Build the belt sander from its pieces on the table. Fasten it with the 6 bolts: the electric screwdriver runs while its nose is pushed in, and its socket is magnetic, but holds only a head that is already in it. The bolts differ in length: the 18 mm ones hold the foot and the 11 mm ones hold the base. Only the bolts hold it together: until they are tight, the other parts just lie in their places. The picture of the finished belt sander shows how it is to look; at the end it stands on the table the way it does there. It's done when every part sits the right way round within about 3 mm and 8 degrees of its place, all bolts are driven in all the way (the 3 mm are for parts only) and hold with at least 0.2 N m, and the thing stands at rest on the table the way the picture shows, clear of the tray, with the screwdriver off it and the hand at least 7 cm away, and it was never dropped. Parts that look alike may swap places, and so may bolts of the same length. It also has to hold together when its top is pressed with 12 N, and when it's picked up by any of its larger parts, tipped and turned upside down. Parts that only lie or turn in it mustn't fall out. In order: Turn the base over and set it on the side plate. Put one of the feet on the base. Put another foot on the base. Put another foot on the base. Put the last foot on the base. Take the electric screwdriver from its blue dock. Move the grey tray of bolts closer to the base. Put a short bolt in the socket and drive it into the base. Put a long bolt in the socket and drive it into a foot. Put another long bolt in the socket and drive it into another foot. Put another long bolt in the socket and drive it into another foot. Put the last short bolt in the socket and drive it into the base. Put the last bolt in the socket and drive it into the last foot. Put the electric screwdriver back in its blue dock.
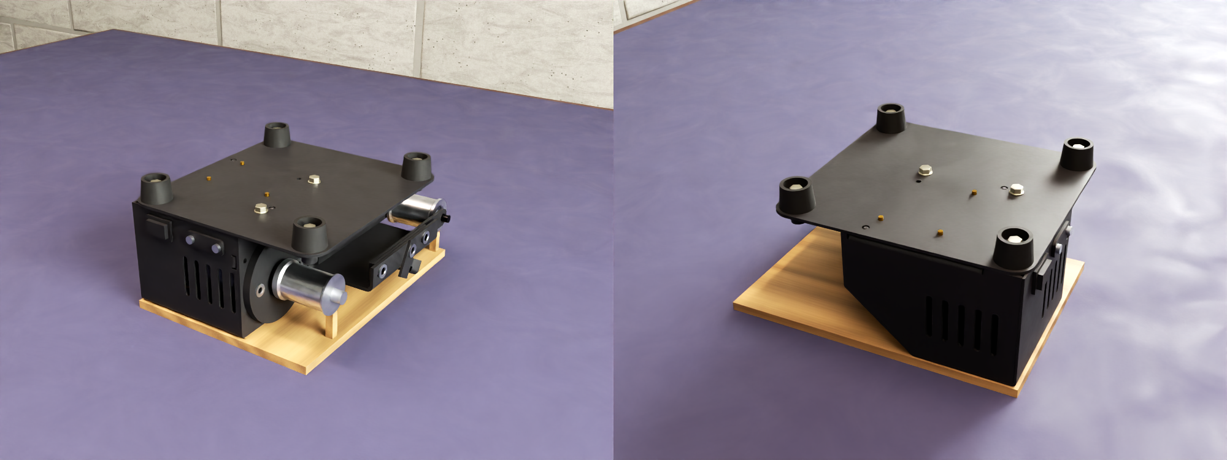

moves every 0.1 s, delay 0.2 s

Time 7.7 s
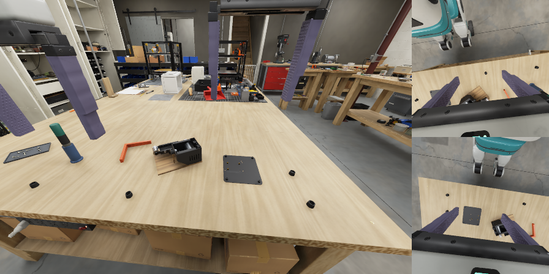C532 R521519317501600499400501509128e569487271 L436529300499600499400500509128e392481242 E505532

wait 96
E503500
E519500
E548500
E582500
E612500
E631500
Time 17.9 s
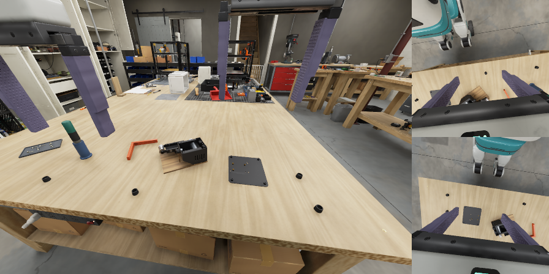C532 R536519312501600499403501526128e575487259 L449529310499600499403500525128e396481260 E515532

E637500
E628500
E606500
E572500
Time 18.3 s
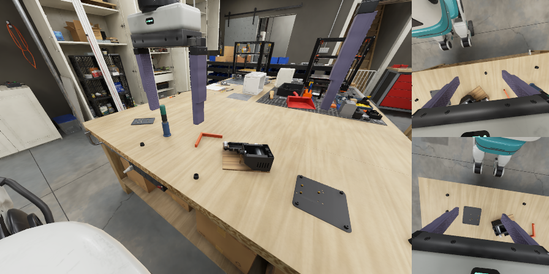C532 R572519283500600499428501569128e582487218 L496529324499600499428500569128e425481305 E544532

hold
hold
hold
hold
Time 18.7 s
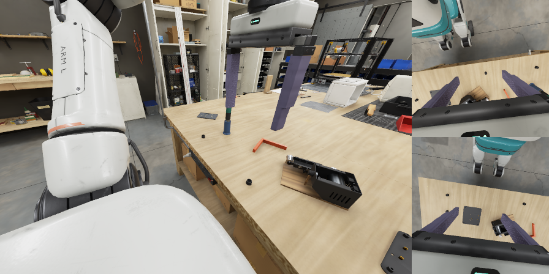C532 R586519258500600499452501588128e575487193 L526529320499600500452500588128e452481324 E561532

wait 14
E498501
E482505
E454512
E420521
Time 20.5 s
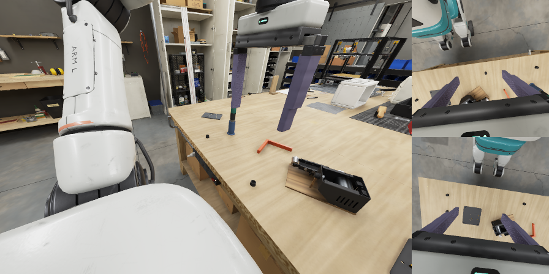C532 R586519258500600499453501588128e575487193 L526529320499600500453500588128e453481325 E562532

E389528
E368534
E359536
E363535
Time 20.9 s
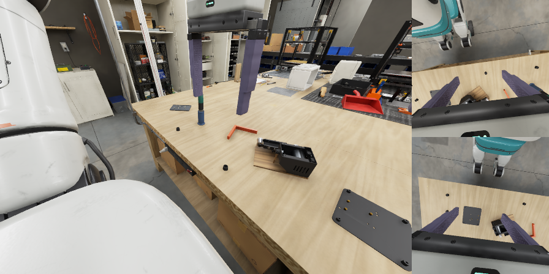C537 R570517287500600499425501566128e582485222 L492527325499600499425500566128e422479303 E541537

E380531
E408524
E443515
hold
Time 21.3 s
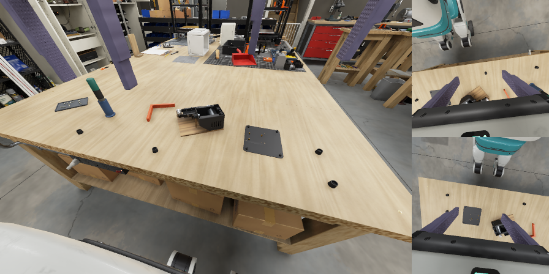C546 R522513319501600499400501510128e569481273 L436524304499600499400500510128e392475245 E506547

hold
hold
hold
hold
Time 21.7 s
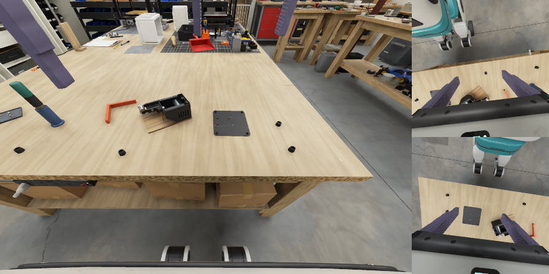C548 R513513321501600499400501500128e565481280 L429523297500600499400500500128e391475235 E500548

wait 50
R500497500 L500497500
R500490500e500490500 L500490500e500490500
R500482500e501481500 L500483500e499481500
R500477500e502475501 L500477500e499475500
R500474500e501473501 L500473500e500472500
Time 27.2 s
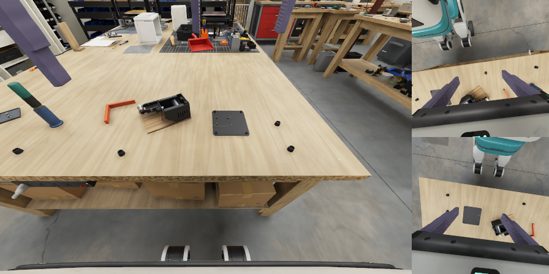C548 R513512321501600499400501500128e564480280 L429523297500600499400500500128e391475235 E500548

R500471500e501469501 L500470500e499469500
R500470500e502467502 L500470499e498467500
R499472500e503468503 L500473500e496467501
R499476501e505470505 L500477500e494470501
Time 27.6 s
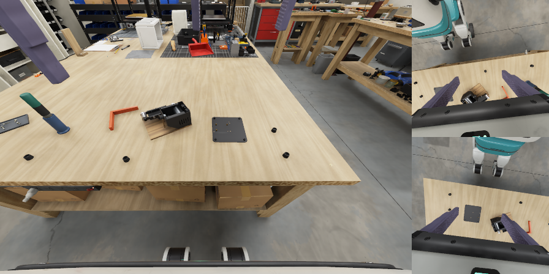C548 R513510321500600499400500500128e563478279 L429520297500600499400500500128e392472235 E500548

R500482501e506475506 L500483500e493474502
R500490500e507483506 L500490500e494482501
hold
hold
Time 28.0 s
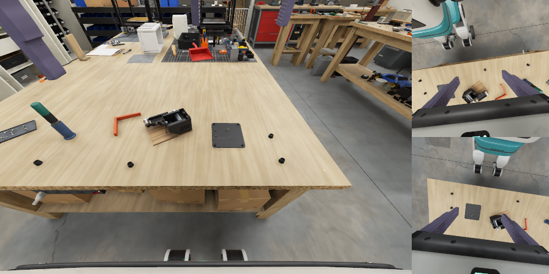C548 R513511321501600499400501500128e564479280 L429521297499600499400499500128e391473235 E500548

hold
R500499500
hold
hold
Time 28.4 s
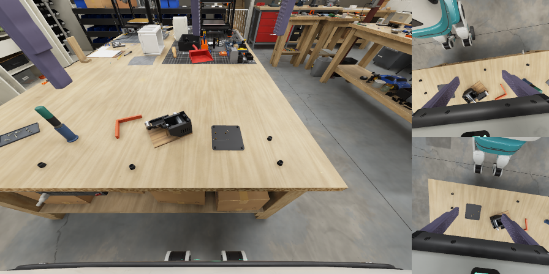C548 R513513321501600499400501500128e565481280 L429523297500600499400500500128e391475235 E500548

hold
hold
L500500500
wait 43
R500497500
R501487500e491488489
R504484499e490481482
R509500498
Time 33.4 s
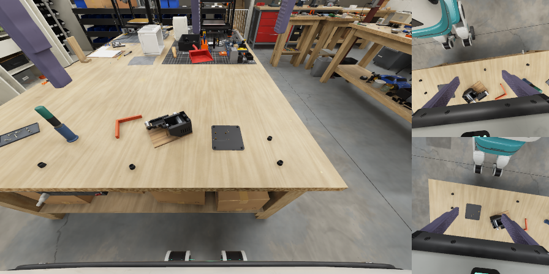C548 R513511321501600499400501500128e563479278 L429523297500600499400500500128e391475235 E500548

R513516499
R510514501
hold
hold
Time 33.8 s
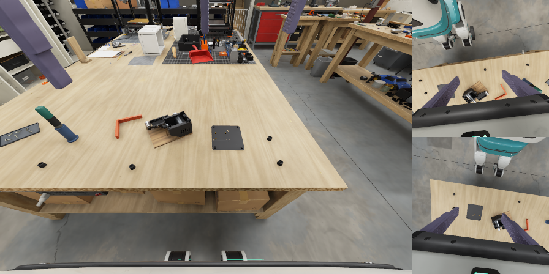C548 R517513321501600499400501500128e568477275 L429523297500600499400500500128e391475235 E500548

R499499499
hold
hold
hold
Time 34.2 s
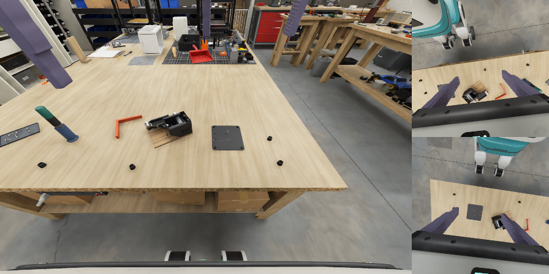C548 R517513321501600499400501500128e568477276 L429523297500600499400500500128e391475235 E500548

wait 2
B499500501
R498500500 L498500499 B490500508
R493500501500498500500 L494500495500498500500 B475500519
R485499499500496500500e486499501 L489499488500496500500 B460499530
R482498497501496500500 L486498485501496500500 B450498537
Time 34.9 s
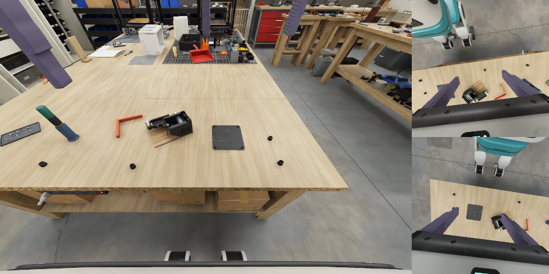C548 R516513321501600498400501500128e566477274 L429523297499600498400499500128e390475230 E500548

R485499499501497500500 L488499489501497500500 B448498539
R492500501500498500500 L494500495500498500500 B452498536
R500501502 L501501501 B463499528
R509501502500502500500 L507501506499502500500 B478500517
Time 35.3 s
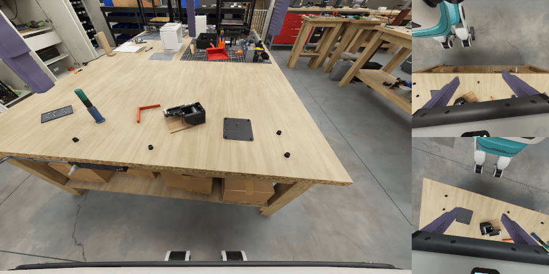C548 R510513321501600499400501494128e560477275 L424523293500600499400500494128e387478227 E500548

R516501502500504500500 L512500511500504500500 B493500508
R515502502500503500500 L511501512500503501500 B501500509
R506501502 B503500520
R493499500500498500500 L495500495500498500500 B501500534
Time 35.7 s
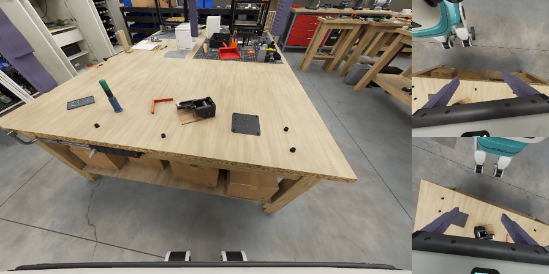C548 R514513321501600499400501497128e565477277 L427523295500600499400500497128e389476233 E500548

R482499500500496500500 L486500488500496499500 B499500545
R480500501500495500500 L484500487500495499500 B499500554
R482501501500495500500 L487500488500496500500 B500500563
R485501501500496500500 L490500489500496500500 B500500569
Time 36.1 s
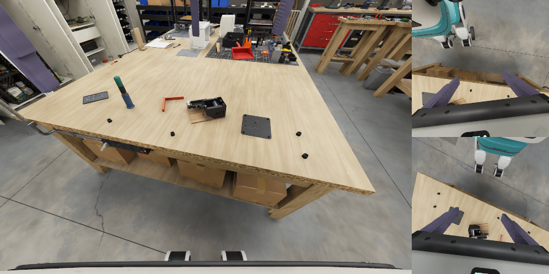C548 R509513322501600499400501493128e561477277 L423523292500600499400500493128e386478230 E500548

R487500500500497500500 L491500490500496500500 B499500573
R490499500500498500500 L493499492 B499500575
R493499500500498500500 L496499495499499501500 B500500576
B500500573
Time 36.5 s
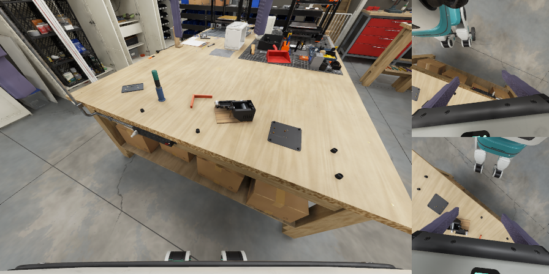C548 R504513322501600499401501488128e555478278 L419523288500600499401500488128e383481226 E500548

R502501501 L501500501 B500500569
R505500500501502500500 L503500503500501500500 B500500563
R509500499 L506500506500502500500 B500500555
R512500500500503500500 L508500508500503500500 B500500545
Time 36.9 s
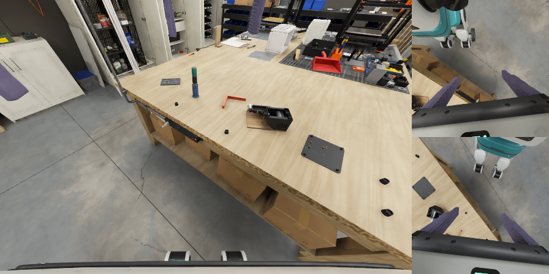C548 R503513322501600499401501487128e553478279 L419523288500600498401500487128e384480224 E500548

R515500500500504501500e514496496 L511499510500504500500 B500500534
R517500499500505501500 L513500512500505500500 B500500522
R520499498500505500500 L515500513500505500500 B501500510
R521500498500505500500 L516500514500505500500 B505500497
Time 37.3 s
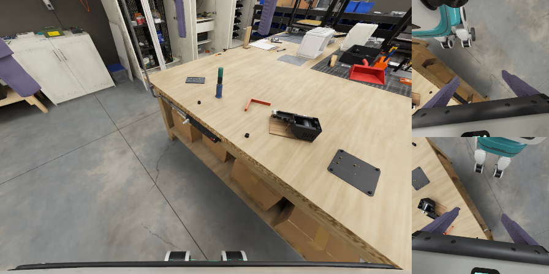C548 R509513322501600499400501493128e561477277 L423523292500600498400500493128e387478230 E500548

R522500497500506500500 L517500515500506500500 B514500482
R524501497499506500500 L518500516500506500500 B525499467
R524501498499506500500 L519501518500506500500 B536498455
R523501498499506500500 L519501516500506500500 B545498444
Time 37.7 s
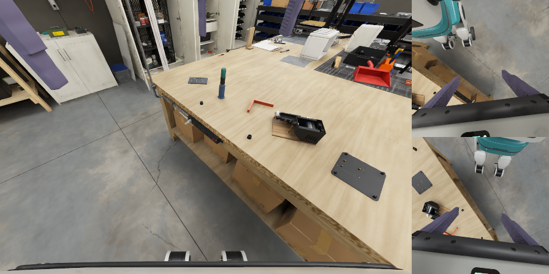C548 R518513320501600500400501501128e572476276 L430523298500600499400500501128e393474241 E500548

R519500497500505500500 L516501513500505500500 B552497436
R514500496500504500500e513497493 L512500510501504500500 B556497430
R511500497499504500500 L510500507501503500500 B557496428
R507500498 L506500504500502500500 B556496430
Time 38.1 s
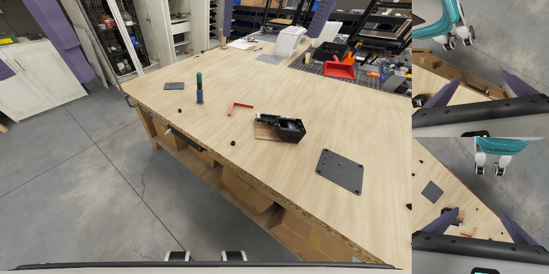C548 R528513318501600499401501510128e578476272 L438523304500600499401500510128e397472242 E500548

B552497434
R498500500500499500500 L498500498500499500500 B547497441
R492499501501498500500 L493499494501498500500 B539498451
R488499502501496500500 L490499491501497500500 B529499463
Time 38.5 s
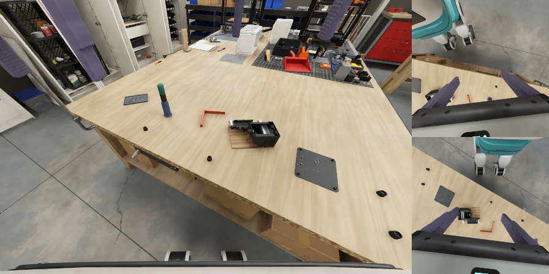C548 R529513318501600498401501512128e580476272 L439524305499600498401500512128e399471248 E500548

R484500502500495500500 L486499488501495500500 B518499476
R480499503500495499500 L483499486500494500500
R479499503501495499500 L484499486500495500500
R482499501501495500500 L485500487500496500500
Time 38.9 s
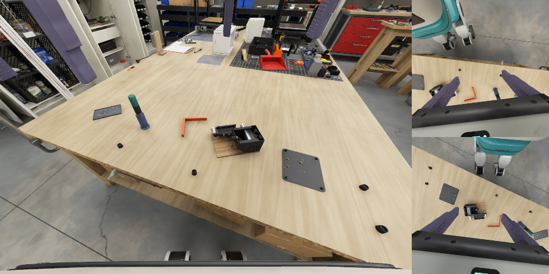C548 R522513320501600498400501505128e573476274 L433523301499600499400499505128e394473238 E500548

R489500501 L491500493500497500500
L497500499
L500500500
R500500500500499500500
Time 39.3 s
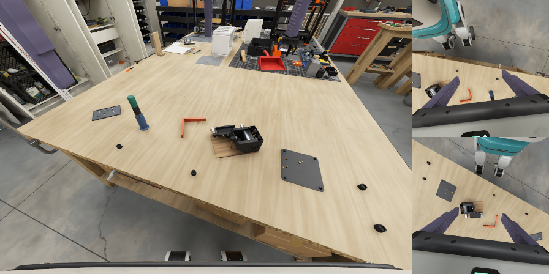C548 R517513321501600499400501501128e569477275 L429523298500600499400500500128e391475235 E500548

hold
R499500500
L500500500
R500500500
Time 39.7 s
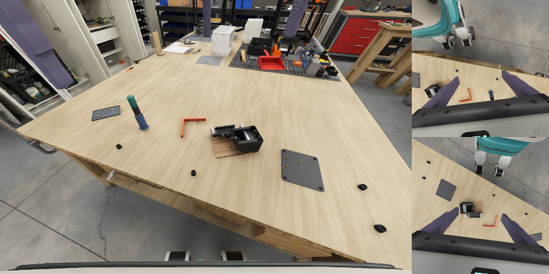C548 R517513321501600499400501500128e568477276 L429523298499600499400499500128e391475235 E500548

hold
hold
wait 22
R504504500500504500460
R510512500500511500460
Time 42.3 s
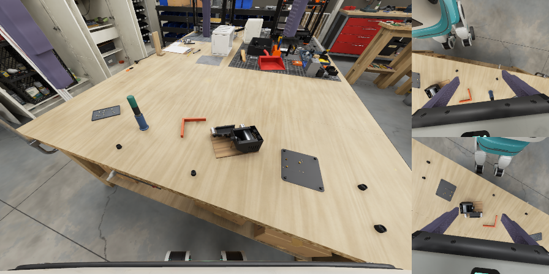C548 R517513321501600499400501500128e568477276 L429523298499600499400499500128e391475235 E500548

R517521501500519500460
R524529501500526500500
R528534500500530500477e533504492
R529536500500531501500
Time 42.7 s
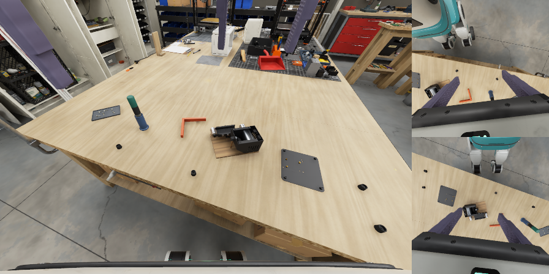C548 R524522321501600499404501527088e578478275 L429523298499600499400499500128e391475235 E500548

R528535501500532501500
R529535502500532500500e525506491
R530535502500531500500
R530534502500531500500
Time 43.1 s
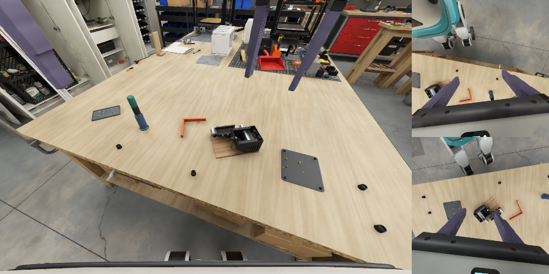C548 R536538321500600499427500569084e591481271 L429523298499600499400499500128e391475235 E500548

R529535502500531500500
R527535502500531500500e521513497
R526534501500532500500e523520500
R527534502500532500500e524524500
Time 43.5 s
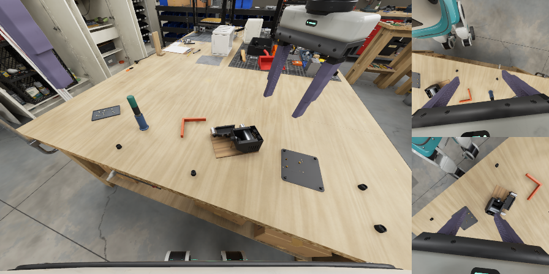C548 R549554322499600500467500594084e601485268 L429523298499600499400499500128e391475235 E500548

R528534502500531500500e524526500
R527534501500531500500e523527499
R527534501500531500500e522527497
R528534501500531500500e521529496
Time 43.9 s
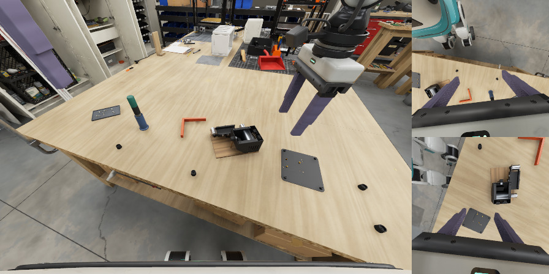C548 R562571323499600500521500598084e612497268 L429523298499600499400499500128e391475235 E500548

R528534500500532500500
R528535501500532500500e517526493
R528535501500531499500
R528536501500532499500e514525493
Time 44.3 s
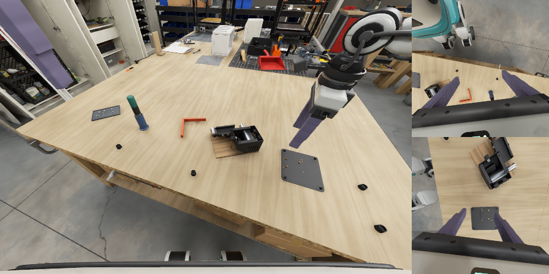C548 R573584324499600501559500580084e620508265 L429523298499600499400499500128e391475235 E500548

R527536501500531500500
R526537502500528500500
R521536502501522500500e508522495
R516533500501516500500
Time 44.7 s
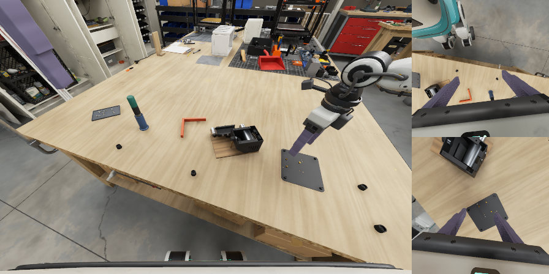C548 R585600324499600501589501545084e625518263 L429523298499600499400499500128e391475235 E500548

R511531500500511500500
R504531501500505499500
R500529501
R499523501501500500500
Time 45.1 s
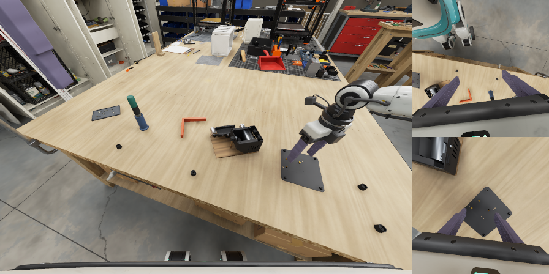C548 R590615325500600501596500529084e626525263 L429523298499600499400499500128e391475235 E500548

R500515501
hold
hold
hold
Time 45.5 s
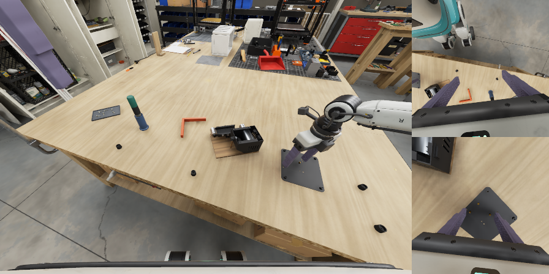C548 R590622325500600501596500529084e626527265 L429523298499600499400499500128e391475235 E500548

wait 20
R500501500
R500503500
R500504500
R500505499
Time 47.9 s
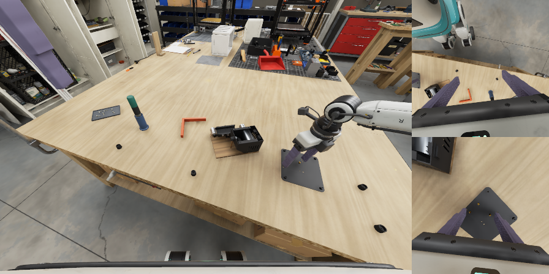C548 R590622325500600502596500529084e626527265 L429523298499600499400499500128e391475235 E500548

R500506499
R500505500
R500504500
R500505499
